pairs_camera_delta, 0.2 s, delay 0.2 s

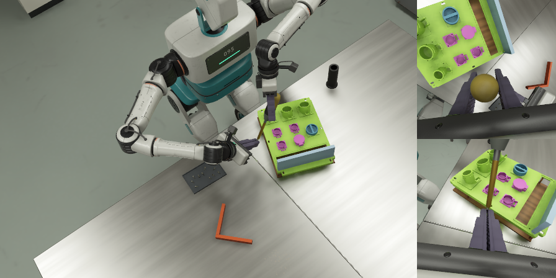R 173 15 1808, 61 -14 78, 67 61 -42, 2. L 226 -90 1725, 14 76 63, -8 64 -76, 35. Base. Camera 1663, -14 -52 -85

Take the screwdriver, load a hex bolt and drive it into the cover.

R: position x=+1 y=-5 z=-4 rotation rx=+0.2 ry=+0.0 rz=-0.5 grip=-2 | L: position x=+0 y=-1 z=-1 grip=-11 | base forward=+0 left=+0 turn_left=+0.0
